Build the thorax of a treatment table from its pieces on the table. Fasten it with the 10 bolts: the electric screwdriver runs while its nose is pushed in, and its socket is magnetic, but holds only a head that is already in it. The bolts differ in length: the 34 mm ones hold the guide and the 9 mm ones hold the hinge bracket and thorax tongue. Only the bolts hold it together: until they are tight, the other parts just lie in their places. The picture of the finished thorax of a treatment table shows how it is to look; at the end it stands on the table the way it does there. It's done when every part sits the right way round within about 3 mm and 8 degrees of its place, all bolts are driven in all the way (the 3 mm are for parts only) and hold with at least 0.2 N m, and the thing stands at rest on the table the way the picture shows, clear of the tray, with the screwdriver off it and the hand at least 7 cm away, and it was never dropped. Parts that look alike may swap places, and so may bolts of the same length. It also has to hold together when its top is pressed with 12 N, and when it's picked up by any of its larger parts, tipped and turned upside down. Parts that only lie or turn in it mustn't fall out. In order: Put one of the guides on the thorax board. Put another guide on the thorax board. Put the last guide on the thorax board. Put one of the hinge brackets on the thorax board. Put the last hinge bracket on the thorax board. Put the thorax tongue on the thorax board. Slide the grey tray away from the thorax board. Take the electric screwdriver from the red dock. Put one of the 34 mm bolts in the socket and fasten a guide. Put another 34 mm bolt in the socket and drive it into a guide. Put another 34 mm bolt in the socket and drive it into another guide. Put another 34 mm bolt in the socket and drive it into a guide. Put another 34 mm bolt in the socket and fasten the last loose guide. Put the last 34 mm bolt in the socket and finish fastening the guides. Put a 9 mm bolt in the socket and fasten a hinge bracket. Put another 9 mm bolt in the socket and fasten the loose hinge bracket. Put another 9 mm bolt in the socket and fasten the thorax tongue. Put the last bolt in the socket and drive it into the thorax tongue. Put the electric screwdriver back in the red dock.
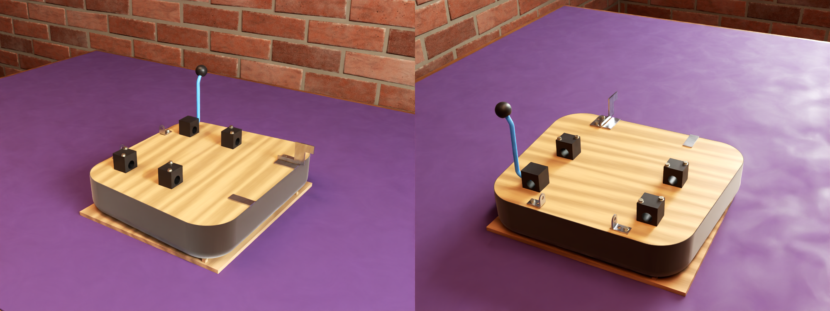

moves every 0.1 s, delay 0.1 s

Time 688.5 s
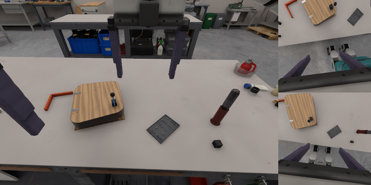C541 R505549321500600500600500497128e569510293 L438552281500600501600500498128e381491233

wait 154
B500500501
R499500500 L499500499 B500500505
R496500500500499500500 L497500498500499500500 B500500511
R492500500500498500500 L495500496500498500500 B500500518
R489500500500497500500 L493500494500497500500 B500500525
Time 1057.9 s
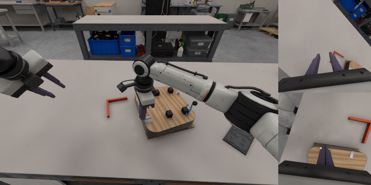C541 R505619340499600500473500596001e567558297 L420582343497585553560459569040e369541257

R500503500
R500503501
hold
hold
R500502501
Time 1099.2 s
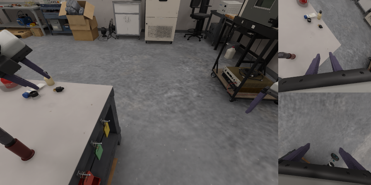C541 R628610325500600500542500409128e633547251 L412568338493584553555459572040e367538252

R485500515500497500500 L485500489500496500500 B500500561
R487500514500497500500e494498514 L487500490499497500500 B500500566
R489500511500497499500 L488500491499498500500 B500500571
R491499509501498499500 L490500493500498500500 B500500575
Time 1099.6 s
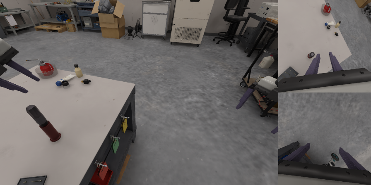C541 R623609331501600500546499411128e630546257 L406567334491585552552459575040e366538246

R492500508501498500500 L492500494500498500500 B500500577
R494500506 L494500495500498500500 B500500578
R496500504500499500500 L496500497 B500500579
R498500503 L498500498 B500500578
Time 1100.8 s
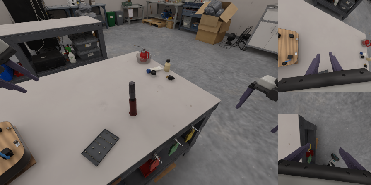C541 R625610329501600501545500410128e631546254 L408568335492585553553459574040e366539248

R513501486500503500500 L515500510500503500500 B500500529
R515501484500504500500 L516501511500503501500 B500500520
R515499483500504501500 L517499512500504500500 B500500511
R515500482500504501500 L517499511500504500500e507497515
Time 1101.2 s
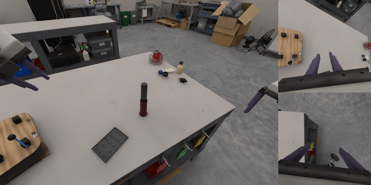C541 R631610322501600500540500408128e634546247 L415569340495585553557459571040e369539256

R513500484500503500500 L516500510500503500500
R510500489500502500500 L512500507500502500500
R505500494 L505500503
L501500501500501500500
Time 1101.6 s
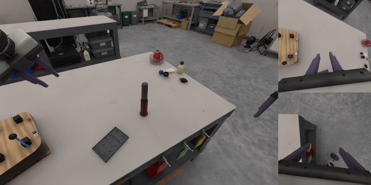C541 R635610317500600501537500407128e636545242 L420568343496585553559459570040e371538260

R500500499499501500500 L501500501
hold
R500500500500500500500
hold
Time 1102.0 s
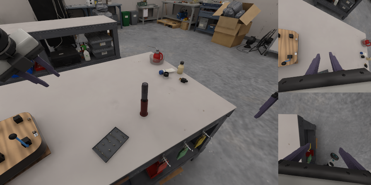C541 R635610317500600500536500407128e636545242 L420568343497585553559459569040e371538260

R500500500
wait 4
L501500500
L504500501500502500500
L508502501500504501500
L515504502499508503500
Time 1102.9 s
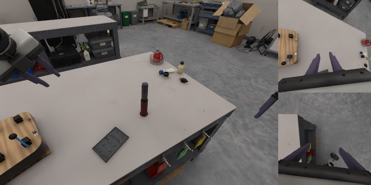C541 R635610317500600500536500407128e636545242 L421568344498585553561459568040e371538261

L523506504499513504508
L528508505500516504500
L530509505500517504517
L532508505500517505500
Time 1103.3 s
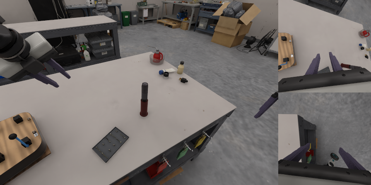C541 R635610317500600500536500407128e636545242 L432572345503585552576464554040e375539267

L533508506501517505527
L533508506501518504500
L532508506501518504510
L532508505502517504500e512500514
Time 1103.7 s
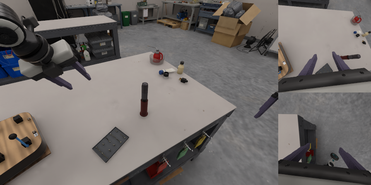C541 R635610317500600500536500407128e636545242 L447575348511585551590470531076e381541275

Re500500500 L533508504502517504507
L533508504503517504500e513502514
L532509505503517504500
L532507506503518504500
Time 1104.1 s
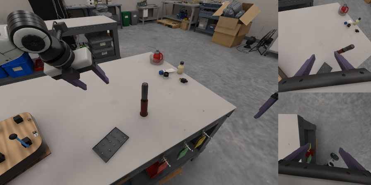C541 R635611317500600500536500407128e636545242 L461579350519585550597476505084e387542282

L532507506504517504500
L533507507504517504500
L534507506504517504500
L533507506505517504500
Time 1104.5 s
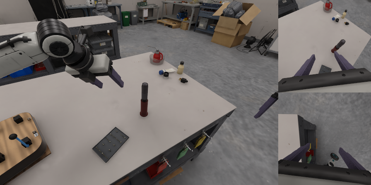C541 R635611317500600500536500407128e636545242 L476583353526584548596483478084e395544288

L532508505505517503500
L533508504505517503500e516501510
L533508504506516503500
L531508505506515503500
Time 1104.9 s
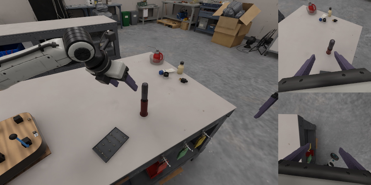C541 R635611317500600500536500407128e636545242 L491587355534582546587491452084e402545293

L528510506506514503500
L522511507505510502500
L516513507503506501500
L510510505501503500500
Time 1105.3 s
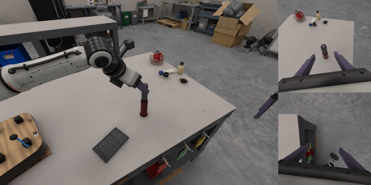C541 R635611317500600500536500407128e636546242 L502592358539580546577499436084e409548296

L505505503501502500500
hold
hold
hold
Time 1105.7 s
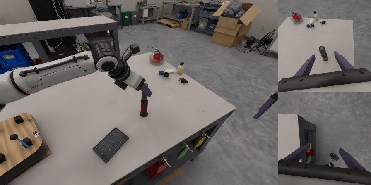C541 R635611317500600500536500407128e636546242 L504594359540579546576500434084e410549296

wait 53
L500501501
L500503502500501500500
L501506503499504500484
L501511505499509500500
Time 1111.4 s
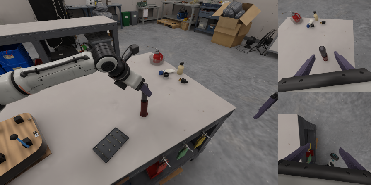C541 R635611317500600500536500407128e636546242 L504595360541580544574499432084e410550296

L501515508500512500472
L501518511501511500500
L504519511501509500500
L507519510500506500500
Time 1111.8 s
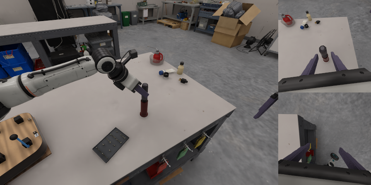C541 R635611317500600500536500407128e636546242 L505603364548580537562500421056e412554296

L509518509
L510518508500501500500
L511516507
L508513506
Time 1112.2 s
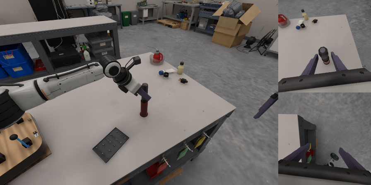C541 R635611317500600500536500407128e636546242 L510611368549580535559499419056e418558298

L505509505
L503505503
L502503501
hold
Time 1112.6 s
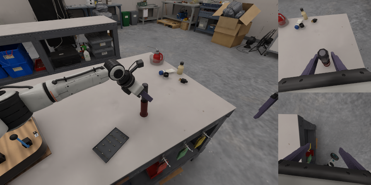C541 R635611317500600500536500407128e636546242 L512613369549580535559499419056e420559298

hold
L500500500500500500460
L500500500500500500460
L500500500500500500460
hold
L500500499500500500460
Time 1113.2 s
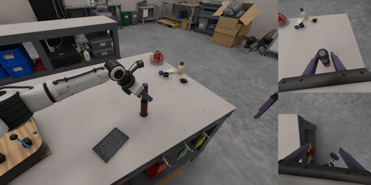C541 R635611317500600500536500407128e636546242 L512614369549580535559499419031e420559298

L500500500500500500490
L499500500500500500490
L499500500500500500490
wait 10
L500498500
L500495500
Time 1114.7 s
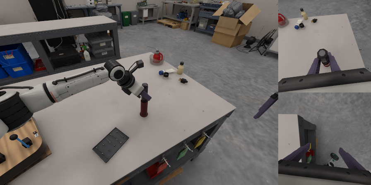C541 R635611317500600500536500407128e636546242 L512614369549580535559499419031e420559298

L500487499
L500474499e498485503
L501464500
L501459499
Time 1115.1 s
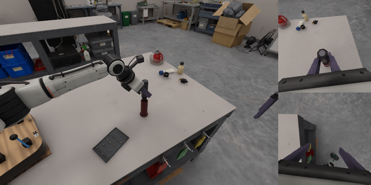C541 R635611317500600500536500407128e636546242 L512604369549580535559499419031e419554299

L501457499
L501457500
L502459500
L500462501e503479502
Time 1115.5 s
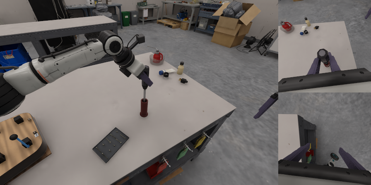C541 R635611317500600500536500407128e636546242 L512586369549580535559499419031e420546300

L499468501
L499480499
L499491499
L500495500
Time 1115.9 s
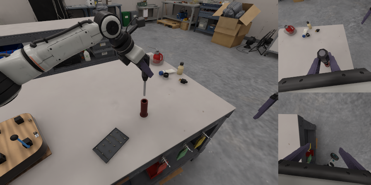C541 R635612317500600500536500407128e636546242 L511577369549580535559499419031e421541301

hold
hold
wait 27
B500500501
R498500502 L496499500500499500500 B500500508
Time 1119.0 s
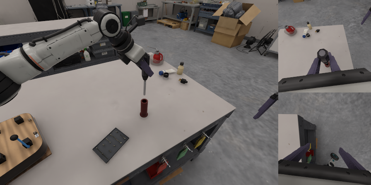C541 R635612317500600500536500407128e636546242 L512577369549580535559499419031e421541301

R492500509500498500500 L488499500500498500500 B500500521
R484499519500496500500 L477499501500496499500 B500500536
R478499525500495500500 L469500502500495499500 B500500549
R477499525500494499500 L469499501500495500500 B500500558
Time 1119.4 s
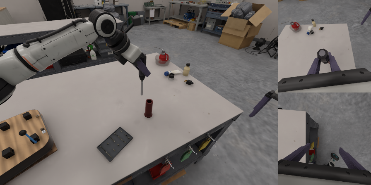C541 R630612323500600500540500408128e632547252 L505577369547580538563499422031e412542297

R481499521500495499500 L474499499500495500500 B500500565
R485500516500496500500 L479499498500496500500 B500500569
R488500511501497500500 L484499499499497500500e489497495 B500500571
R493500507 L491499499 B500500570
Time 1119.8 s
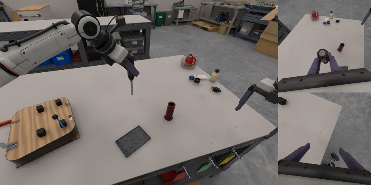C541 R622612331500600499546500411128e628548261 L494577369545579541568499427031e404542293

R499500501 L499499499 B500500565
R505500495500501500500 L507500499500501501500 B500500557
R511500489500502500500 L515499500500502501500 B500500547
R516500483500504500500 L521499500500504500500 B500500535
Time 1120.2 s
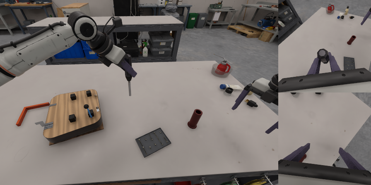C541 R623613331500600500546500411128e630549258 L495578369545580540568499426031e408543295

R520500479500505500500 L525499500501505500500 B500500521
R522500476500505500500 L530499499501505500500
R522500475500505501500 L531499499500505500500
R517500480501504501500 L524498499500504500500
